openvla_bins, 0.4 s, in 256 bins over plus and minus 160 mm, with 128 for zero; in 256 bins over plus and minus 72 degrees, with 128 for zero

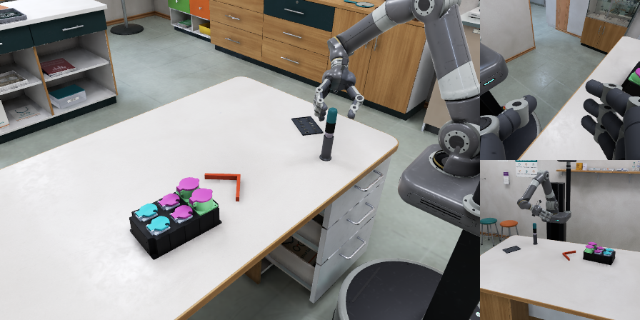R 321 -160 1343, -15 89 -43, -99 -11 11, 69, tips 0 -47 176, 30 45 178, 0 46 179, -30 46 178. Base. Camera 915, 1 -82 -57

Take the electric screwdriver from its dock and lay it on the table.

162 93 171 108 164 165 121 128 128 128 128 128 128 128 128 128 128 128 128 128 128 128
